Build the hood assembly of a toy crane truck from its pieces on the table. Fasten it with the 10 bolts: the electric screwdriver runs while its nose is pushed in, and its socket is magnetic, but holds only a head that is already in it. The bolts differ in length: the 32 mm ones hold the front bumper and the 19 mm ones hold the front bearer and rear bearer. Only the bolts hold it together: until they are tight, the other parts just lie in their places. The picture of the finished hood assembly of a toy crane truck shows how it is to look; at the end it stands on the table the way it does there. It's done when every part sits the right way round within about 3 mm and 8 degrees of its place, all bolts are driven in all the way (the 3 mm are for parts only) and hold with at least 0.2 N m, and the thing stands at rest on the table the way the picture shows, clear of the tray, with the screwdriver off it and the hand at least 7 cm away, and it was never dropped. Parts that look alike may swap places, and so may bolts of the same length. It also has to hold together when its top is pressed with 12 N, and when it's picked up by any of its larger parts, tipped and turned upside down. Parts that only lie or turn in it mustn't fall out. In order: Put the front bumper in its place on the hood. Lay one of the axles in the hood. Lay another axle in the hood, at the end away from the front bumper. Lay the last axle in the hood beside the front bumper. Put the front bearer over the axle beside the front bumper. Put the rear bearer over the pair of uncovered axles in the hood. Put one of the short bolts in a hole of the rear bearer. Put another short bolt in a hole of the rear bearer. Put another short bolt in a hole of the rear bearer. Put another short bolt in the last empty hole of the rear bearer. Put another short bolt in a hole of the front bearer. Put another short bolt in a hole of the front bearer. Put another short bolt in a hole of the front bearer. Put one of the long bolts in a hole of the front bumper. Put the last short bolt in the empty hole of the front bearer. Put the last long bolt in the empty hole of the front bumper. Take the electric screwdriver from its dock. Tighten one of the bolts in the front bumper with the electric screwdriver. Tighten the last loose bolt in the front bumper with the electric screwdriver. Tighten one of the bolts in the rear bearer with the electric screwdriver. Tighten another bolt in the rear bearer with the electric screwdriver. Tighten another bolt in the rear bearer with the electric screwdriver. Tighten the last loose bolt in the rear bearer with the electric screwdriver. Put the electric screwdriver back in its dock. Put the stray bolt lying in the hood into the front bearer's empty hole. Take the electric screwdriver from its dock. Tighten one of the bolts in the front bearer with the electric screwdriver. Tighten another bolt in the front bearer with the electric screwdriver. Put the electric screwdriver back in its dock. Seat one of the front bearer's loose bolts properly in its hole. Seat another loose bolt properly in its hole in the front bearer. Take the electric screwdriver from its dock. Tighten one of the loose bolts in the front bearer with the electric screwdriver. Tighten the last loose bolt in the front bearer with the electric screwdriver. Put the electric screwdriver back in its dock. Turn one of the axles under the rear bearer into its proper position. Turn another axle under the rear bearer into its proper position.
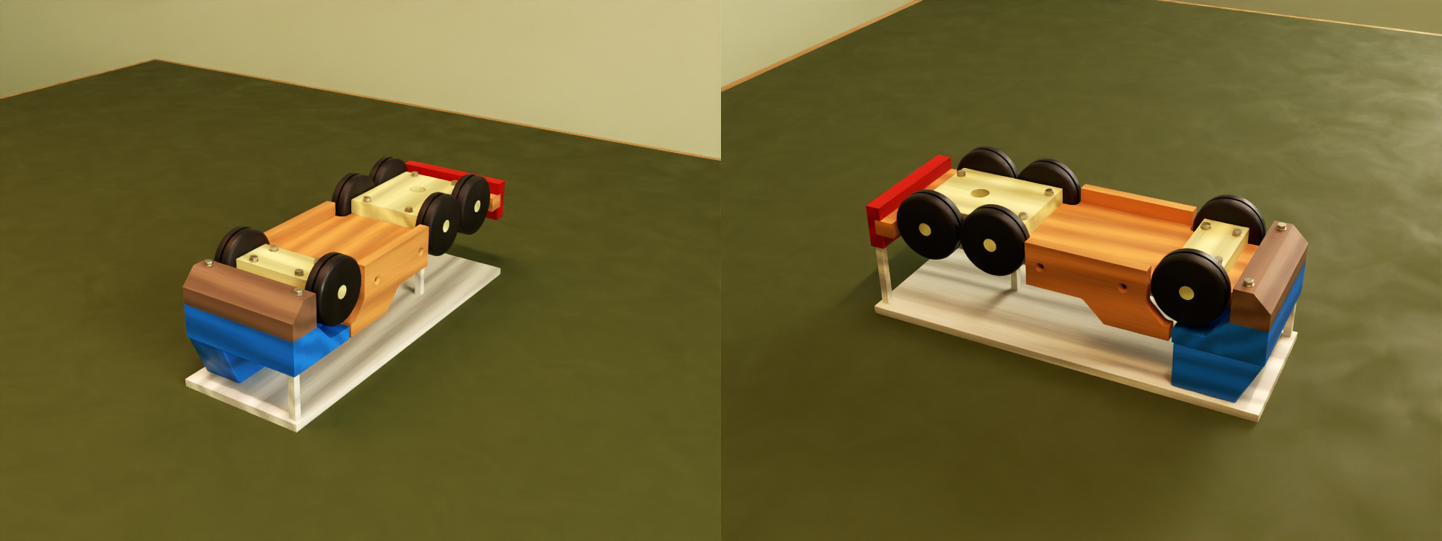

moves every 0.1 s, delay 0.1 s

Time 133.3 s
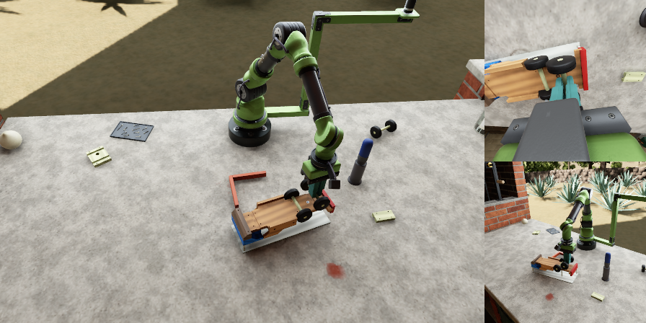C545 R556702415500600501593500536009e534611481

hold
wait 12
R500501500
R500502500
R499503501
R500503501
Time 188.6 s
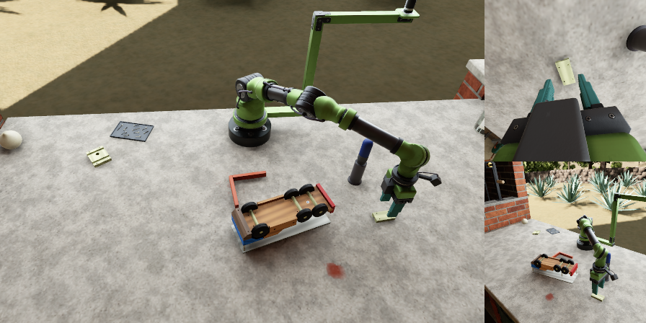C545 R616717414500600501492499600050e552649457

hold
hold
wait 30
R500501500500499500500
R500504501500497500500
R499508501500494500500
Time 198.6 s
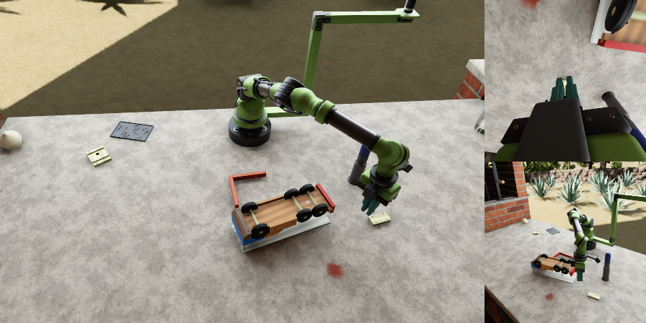C545 R589702400498600499429500571000e531636453

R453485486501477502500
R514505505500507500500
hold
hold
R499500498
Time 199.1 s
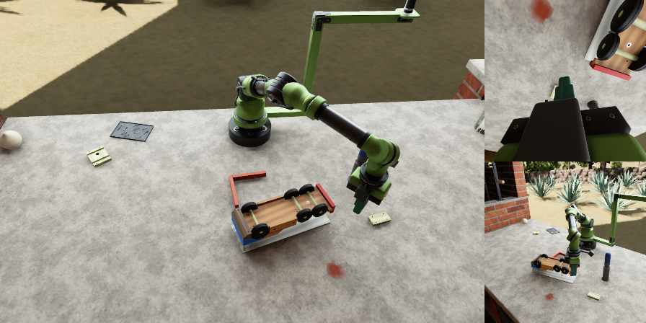C545 R585701399498600500424498565000e531636453

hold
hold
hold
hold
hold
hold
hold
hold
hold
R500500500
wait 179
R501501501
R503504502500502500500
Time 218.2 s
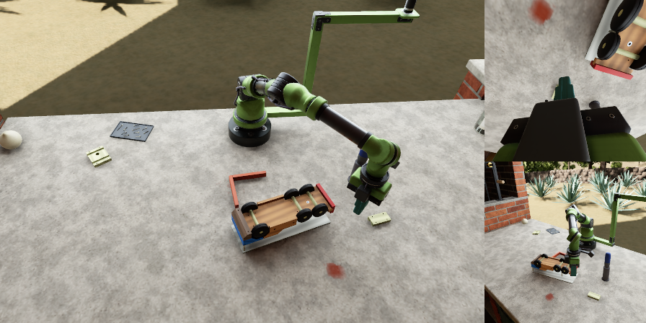C545 R585701399497600500425498566000e531636453

R508508504501505500500
R513513507502508500500
R520517511502512500540
R527521513502516500540e516515497
R532522515501519500540
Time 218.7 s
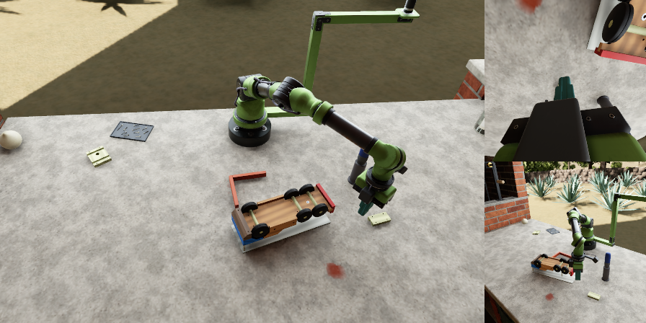C545 R592707403497600502435496576000e535639453

R534522516499521499540
R533518516498520499536
R529513514498516499500
R523508509498512499500
R515505505498508499500
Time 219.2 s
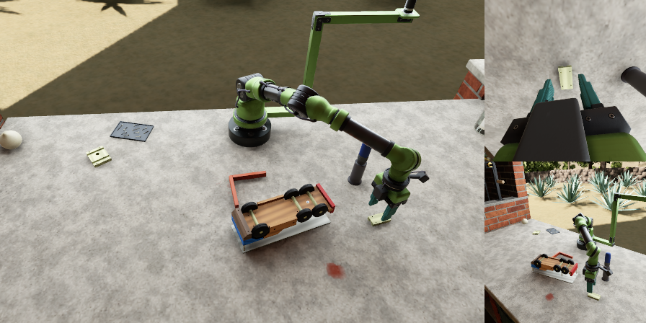C545 R609717411499600501466499594051e547647455

R508502503499505499500
R503500502
hold
R500500500
hold
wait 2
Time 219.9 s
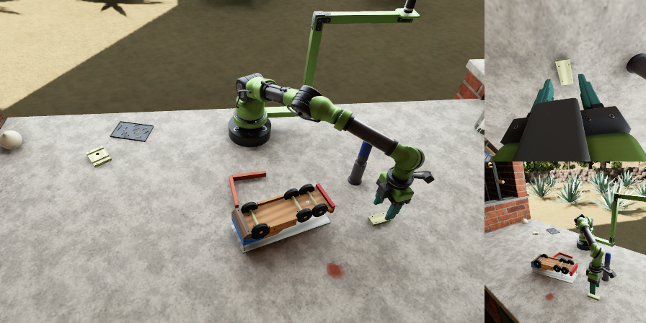C545 R612717411500600500470500595051e548647455

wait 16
R500503500
R500507499
R500513499
R500518500
R500521501
R500520500
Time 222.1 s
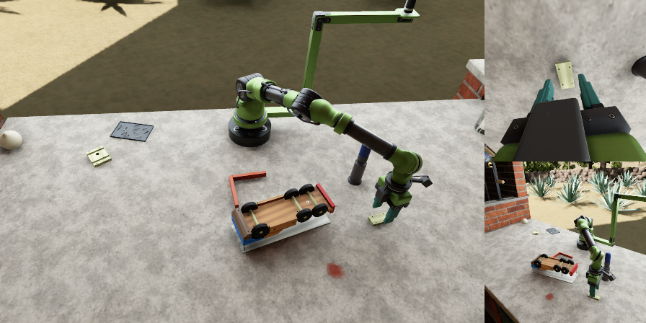C545 R612724411500600500470500595051e549650454

R500515500
R500510500
hold
R500501500e497502497
R500500500500500500460
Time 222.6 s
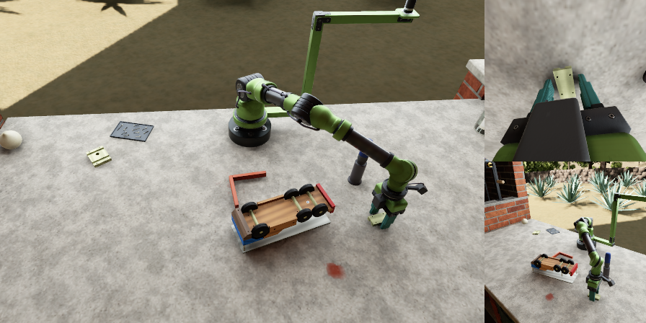C545 R612729411500600500470500595051e549653453

R500500500500500500460
R500500500500500500460
R500500500
R500500500500500500460
R500500500500500500468
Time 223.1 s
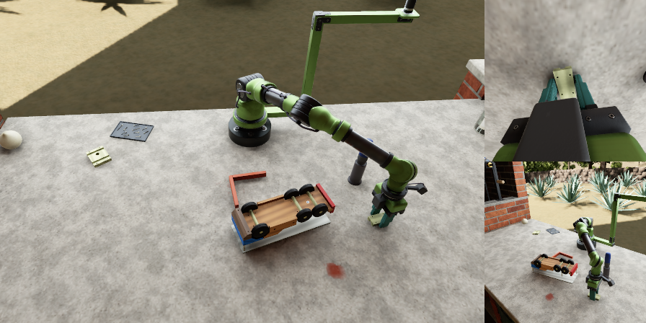C545 R611729411500600500470500596032e548653453

hold
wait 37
R500498500
R500494500
R499488499500499500500
R495481497500497500500
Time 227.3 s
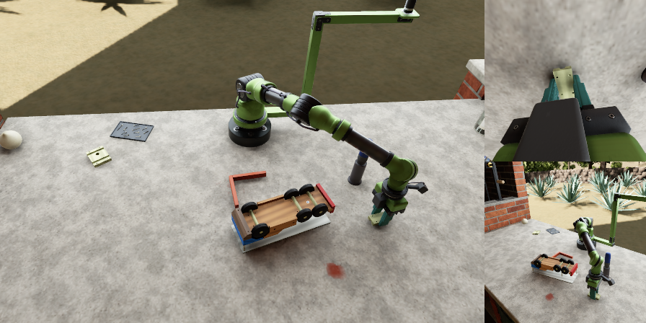C545 R611727411500600500470500595031e548652453

R489475493500492500500
R480471488500486500500
R472469484500482501500
R467470483500479501500
R463473483500478501500
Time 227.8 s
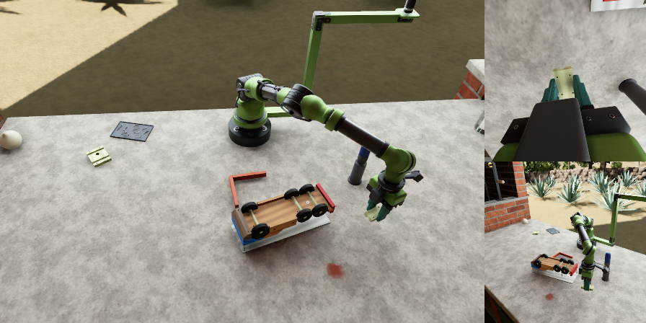C545 R600712405500600500446500584031e540643453

R460475484500477502500
R457477484501477502500e472486498
R456479485501477502500
R455482487501477501500
R454484489501477501500
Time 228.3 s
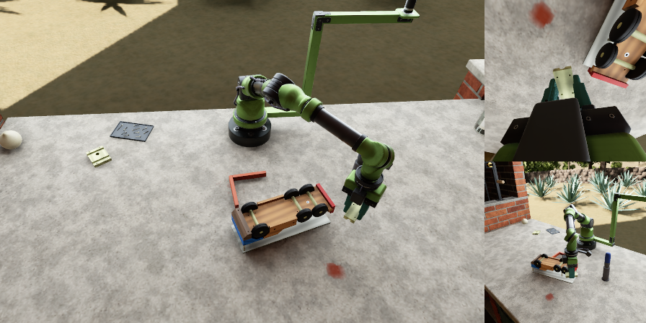C545 R577700397498600500416498554031e524634453

R453486490501478501500
R453487493502479501500
R453489495502479500500e469490505
R452491496501479500500
R451493498501479500500
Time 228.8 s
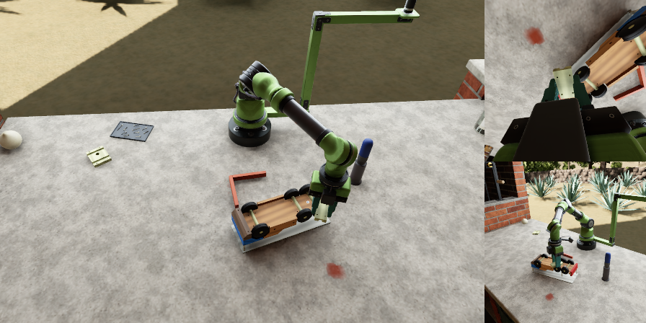C545 R554694393498600501402498521031e512628455

R451495500501480500500
R450498502501480499500e468493511
R450501504501481499500
R452504506500482499500
R456509508500483499500
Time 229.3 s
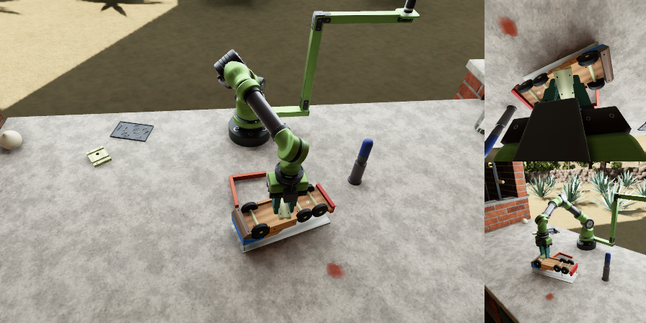C545 R525693394499600501402499481031e491623463

R462513509500485499500
R471515507500489499500e477502509
R482515505500493499500
R491513502
R498508501
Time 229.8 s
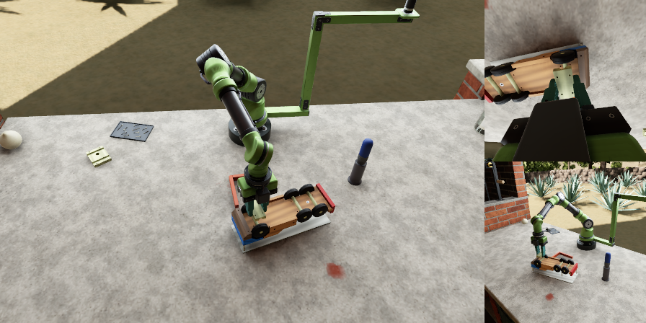C545 R512700398501600501407501464031e482623467

R500504500
hold
hold
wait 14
R500501500
R499503500
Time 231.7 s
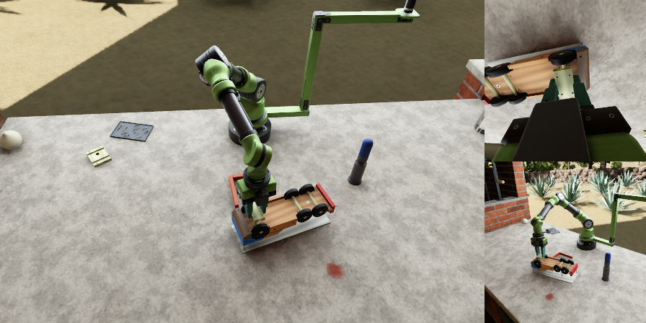C545 R512701398501600501407501464031e482624466

R499504500
R500504500
R500504500
R500505500
R500505500
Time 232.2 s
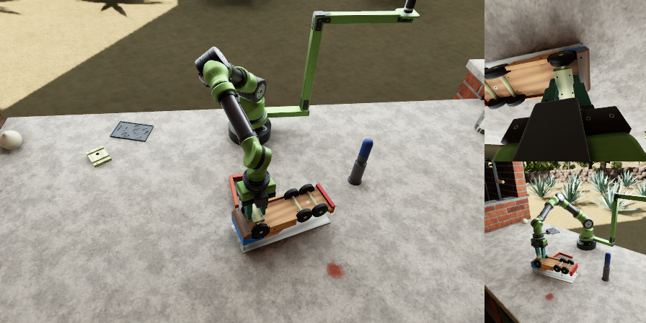C545 R511704398501600501407501464031e481624466

R500505500
R500505500
R500506500
R500506500
R500505500
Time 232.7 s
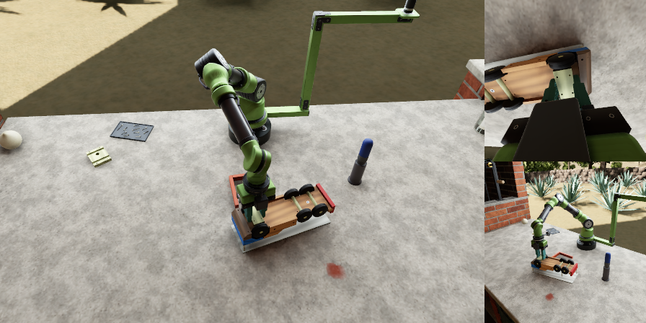C545 R511707398501600501407501464031e481625465

R500504500
hold
hold
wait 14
R500501500
R500503500
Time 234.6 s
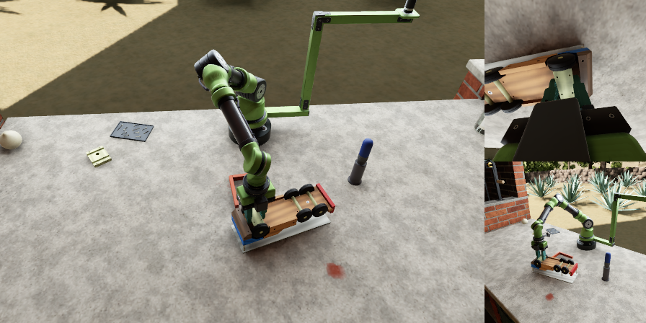C545 R512708398501600501407501464031e481626465

R499504500
R500504500
R500504500
R500504500500499500500
R500504500
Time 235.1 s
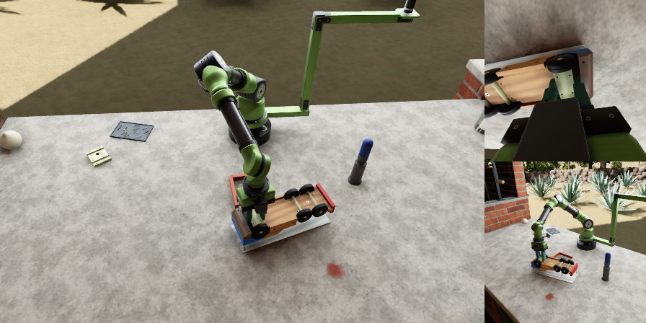C545 R511710398501600501407501464031e481626464

R500505500
hold
hold
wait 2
Re517490501
hold
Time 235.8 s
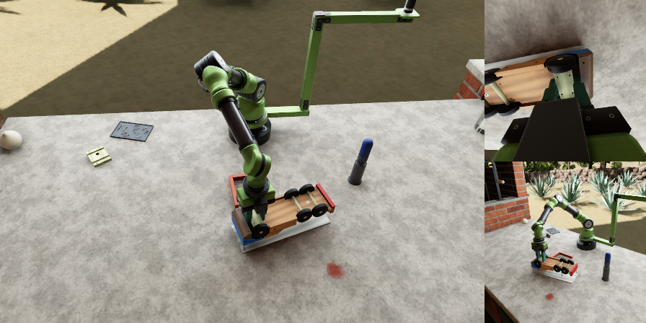C545 R511710397501600501407501463031e483624465

R500504500500500500514
R500504500500500500504
hold
hold
hold
hold
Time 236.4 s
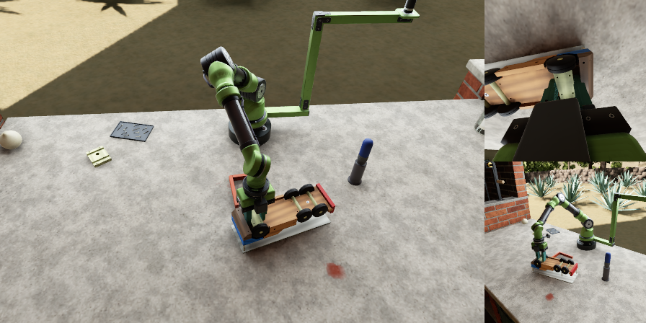C545 R511710397501600501407501463036e485623465

hold
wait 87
R501499500
R501494501
R501485500
R500477499
